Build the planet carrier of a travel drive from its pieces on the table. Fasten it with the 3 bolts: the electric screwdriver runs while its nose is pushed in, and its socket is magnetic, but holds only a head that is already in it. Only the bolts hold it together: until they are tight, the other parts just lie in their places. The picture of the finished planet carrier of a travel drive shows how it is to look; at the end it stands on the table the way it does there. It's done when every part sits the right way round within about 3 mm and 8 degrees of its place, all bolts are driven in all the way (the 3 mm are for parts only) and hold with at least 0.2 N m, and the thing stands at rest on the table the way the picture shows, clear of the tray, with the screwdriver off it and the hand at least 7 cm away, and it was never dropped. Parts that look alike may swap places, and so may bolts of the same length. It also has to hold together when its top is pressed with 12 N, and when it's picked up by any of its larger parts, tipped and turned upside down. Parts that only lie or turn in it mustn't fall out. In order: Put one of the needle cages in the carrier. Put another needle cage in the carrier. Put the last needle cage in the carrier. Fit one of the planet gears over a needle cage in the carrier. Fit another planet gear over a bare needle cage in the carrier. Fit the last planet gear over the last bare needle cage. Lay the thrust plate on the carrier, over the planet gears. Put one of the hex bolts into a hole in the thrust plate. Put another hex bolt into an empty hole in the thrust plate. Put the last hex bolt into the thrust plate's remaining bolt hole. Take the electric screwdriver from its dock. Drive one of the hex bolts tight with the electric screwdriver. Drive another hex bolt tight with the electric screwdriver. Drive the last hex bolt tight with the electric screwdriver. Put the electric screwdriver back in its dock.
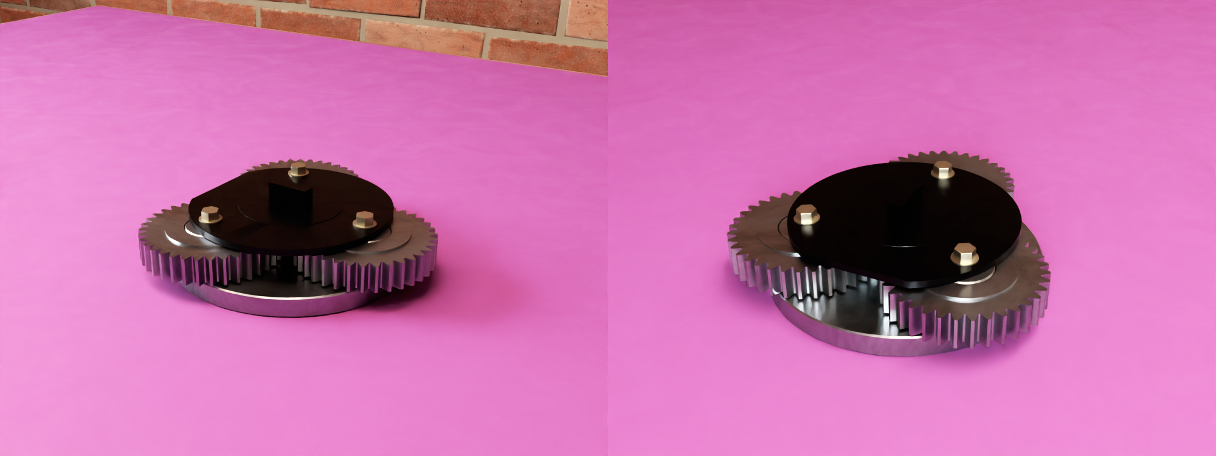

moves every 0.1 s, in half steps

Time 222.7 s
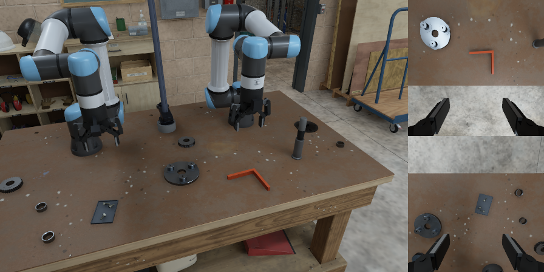C532 R414635454500600500405500470085 L538632476500600500595500530085

hold
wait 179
R498502499500500500471
R492508494
R482516487
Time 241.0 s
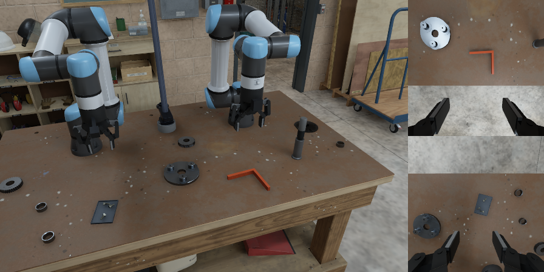C532 R413637453500600501405500470055 L538632476500600500595500530085

R468530479
R454544470
R444560463
R436568457
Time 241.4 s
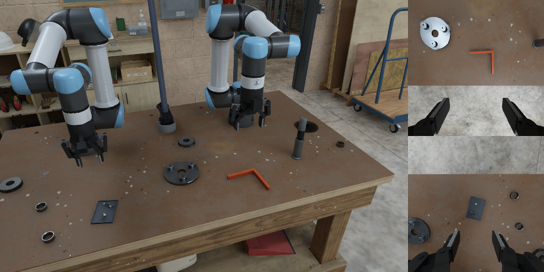C532 R402647446501600501405501470056 L538632476500600500595500530085

R433572454
R433572454
R432570456
R430572457
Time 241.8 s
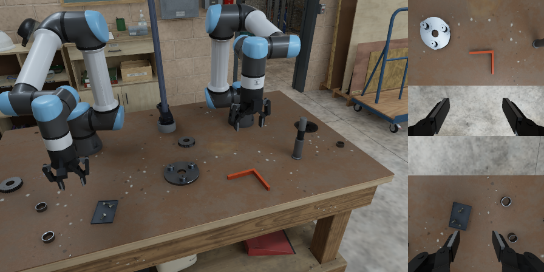C532 R387663436501600501405501470056 L538632476500600499595500530085

R432572457
R435574459
R438574458
R442572462
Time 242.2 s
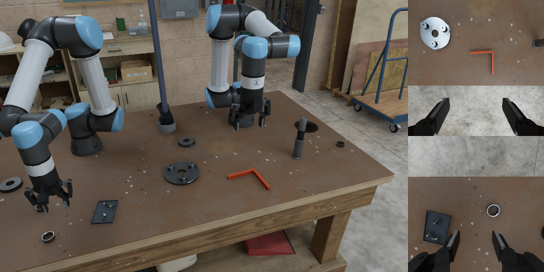C532 R373679427501600501405501470056 L538632476500600499595500530085

R447568467
R454562472
R463552476
R475542482
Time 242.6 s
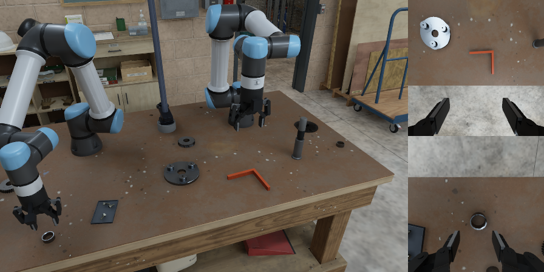C532 R364691421501600501405501470056 L538632476500600500595500530085

R487530490
R495518496
R499508497
hold
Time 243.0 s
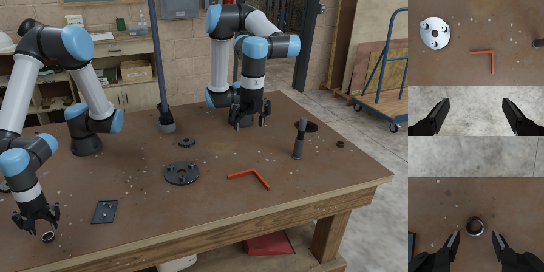C532 R363695420500600501405501470056 L538632476500600500595500530085

hold
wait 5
R500502500
R502504501
R503508499
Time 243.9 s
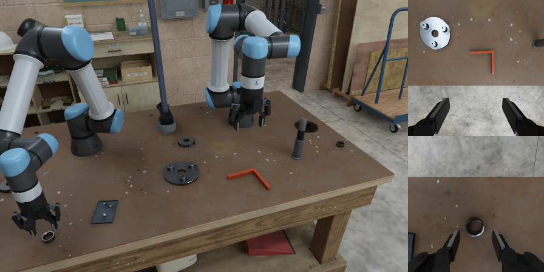C532 R363695420500600500405500470056 L538632476500600500595500530085

R503508499
R502510501
R503510499
R501512498
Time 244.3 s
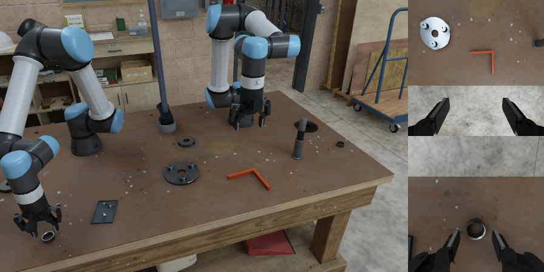C532 R364697420500600500405500470056 L538632476500600500595500530085

R501512498
R502512501
R502512501
R500512500
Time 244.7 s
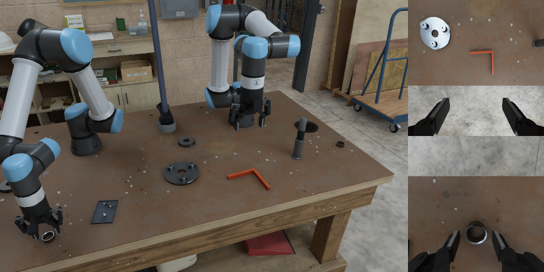C532 R364700420500600501405500470056 L538632476500600500595500530085

R500510500
R500508500
R500506500
R500506500
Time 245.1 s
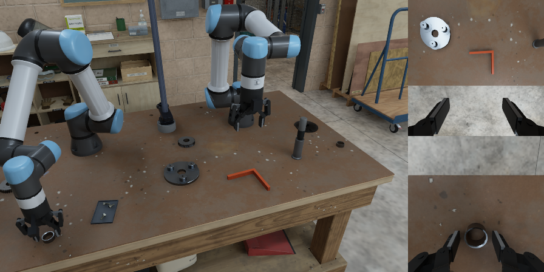C532 R364702420500600500405500470056 L538632476500600500595500530085

hold
hold
hold
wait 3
R500500500500500500460
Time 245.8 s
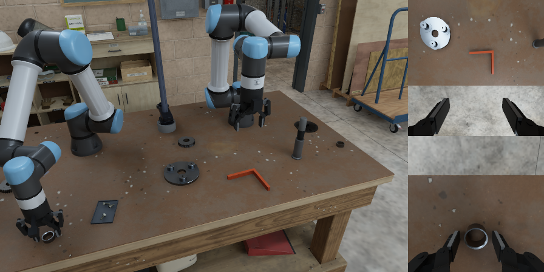C532 R364702420500600500405500470056 L538632476500600500595500530085

R500500500500500500460
R500500500500500500460
R498502499500500500490
R500500500500500500490
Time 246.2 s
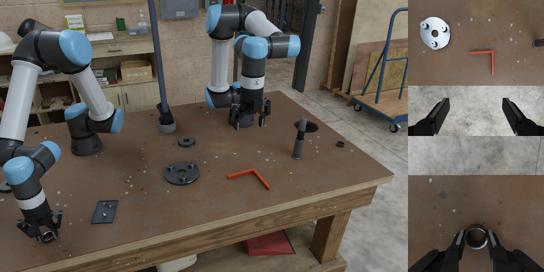C532 R364702420501600500405501470037 L538632476500600500595500530085

R500500500500500500490
hold
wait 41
R500494500 L494500499500500500471
R500486500 L483500499497500501500
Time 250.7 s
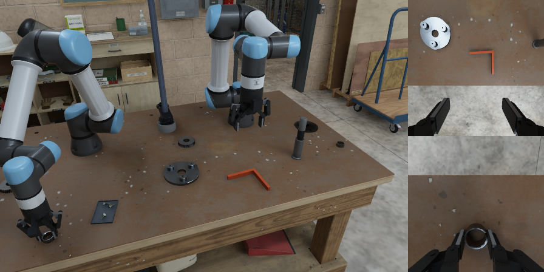C532 R364702420501600500405501470037 L537632476500600500595500530076

R502472501503500499500 L464500501492502507500
R506460505506502496500 L444500503484504515500
R518444508511504490500 L430500503477506522500
R533434515520504481500 L426498503471506524500
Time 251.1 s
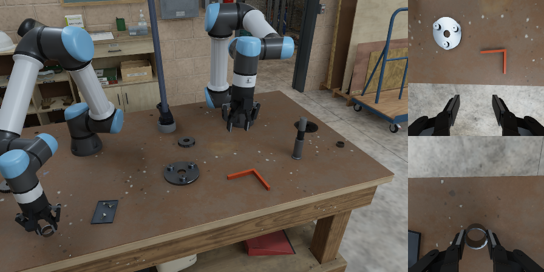C532 R366694421504600505404505472037 L526632477490599489596513527056

R544428520527504475500 L424498507469506525500
R552430526531506475500 L422502506469506525500
R556434530531506475500 L421502505470506526500
R557436533531506475500 L417498503468506527500
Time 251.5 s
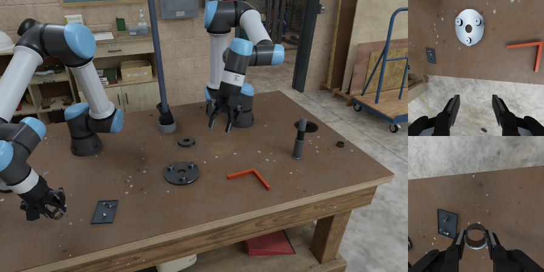C532 R376678426521595523406526479037 L509632478472591469592534517056

R557440533532506473500 L416498501468506527500
R557442535532506473500 L414500500469506525500
R559444538534506474500 L415502498469506525500
R561448539533504476500 L419502498467506524500
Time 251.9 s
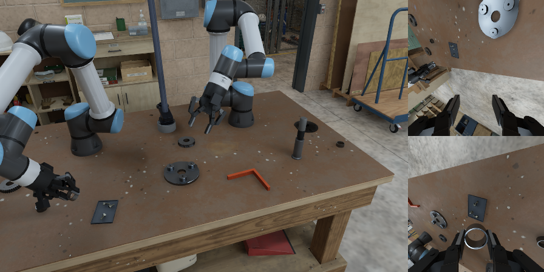C532 R389666434539582542412546491037 L491632477456575451585552504056

R562450537533504476500 L422500497467504524500
R565446535533506476500 L420498501467504524500
R567444531534504474500 L421498499467504524500
R564444529534504474500 L422498497467504524500
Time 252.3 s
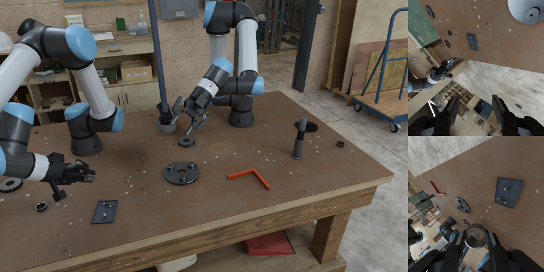C532 R403654442552563557421561506037 L474631477444554437575564487056

R560446532535504477500 L423500495467504524500
R562448537535504477500 L418500495465504523500
R565448541535502477500 L419500494465504523500
R565450541533502476500 L423502491467504524500
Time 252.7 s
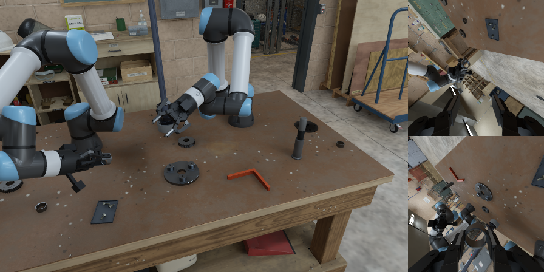C532 R416642450562538568431569524037 L457631476436528429564570469056

R564452543533502476500 L432502486468502522500
R562456542535502477500 L439500485471502520500
R554466540532502479500 L454500485477502516500
R544476534525502483500 L470502488485502513500
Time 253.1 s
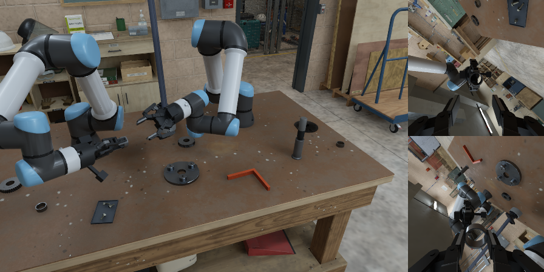C532 R429633459567512573443571541037 L444631473433505426555571455056

R535484525519502487500 L485502491490500507500
R521492516513500491500
R511496510507500494500 L498502499499500502500
hold
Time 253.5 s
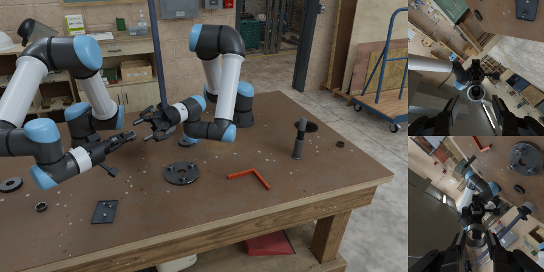C532 R435630463568500574448570548037 L442631472432500426552570452056

hold
hold
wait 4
L499500497
L498500495
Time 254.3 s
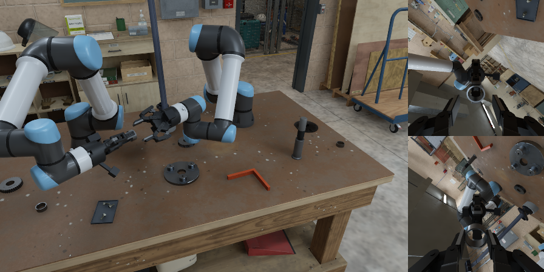C532 R435631463568500574448570548037 L442631472432500426552571452056

L496500494
L496498494
L494498493
L494498493
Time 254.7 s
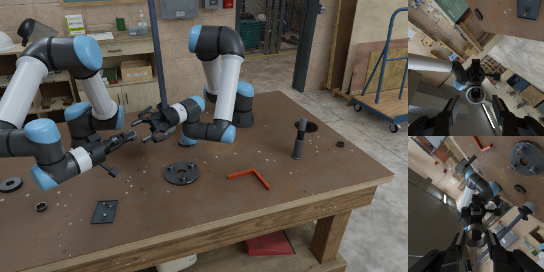C532 R435631463568500574448570548037 L441631470432500426552571452056

L494498493
L495498491
L493500490
L493500492
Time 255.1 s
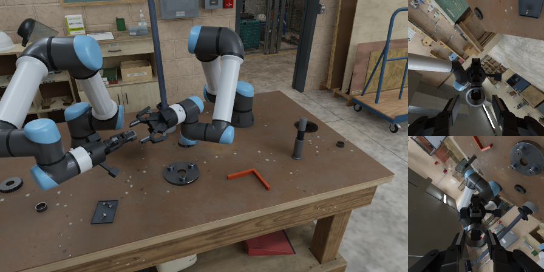C532 R435631463568500574448570548037 L440631468432500426552571452056

L494500493
L494498493
L494498493
L494498493
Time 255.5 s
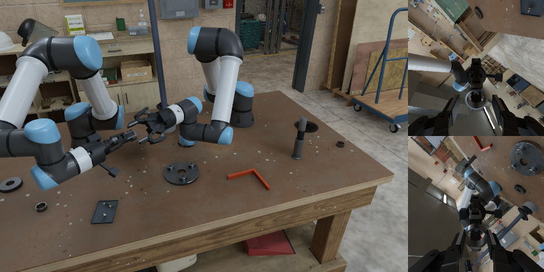C532 R435631463568500574448570548037 L438630467432500426552571452056

L495500496
hold
hold
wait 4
L500500500500500500460
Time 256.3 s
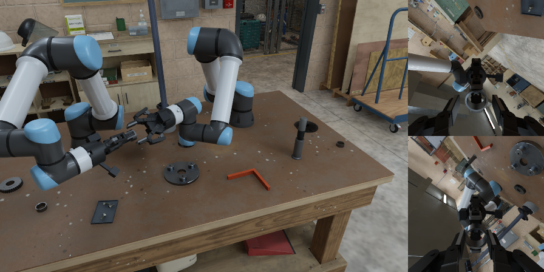C532 R435631463568500574448570548037 L438630466432500426552571452056

L500500500500500500460
L500500500500500500460
L500498500500500500490
L500500500500500500490
L500500500500500500490
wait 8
R500500500500500500519
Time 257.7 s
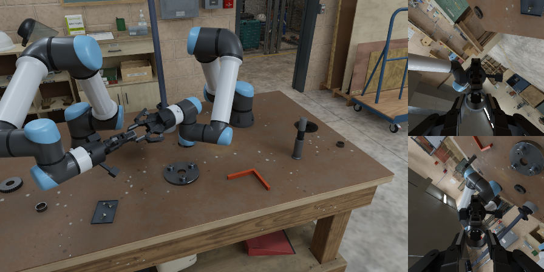C532 R435630463568500574448570548037 L438630466433500426552571452037

hold
hold
hold
hold
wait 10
